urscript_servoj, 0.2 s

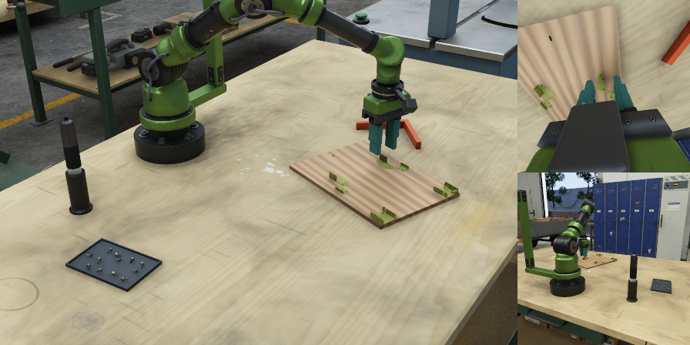R joints -2 49 36 81 -50 70 -135, 460 210 810, 0 1 -100, 35 94 1, 36. Camera 1064 -1059 1503, -53 70 -48, 80 59 -2
servoj([-0.0280, 0.8584, 0.6353, 1.4120, -0.8765, 1.2267, -2.3595])
rq_move(156)

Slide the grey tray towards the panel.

servoj([-0.0008, 0.8328, 0.6242, 1.4389, -0.8537, 1.2142, -2.2962])
rq_move(224)
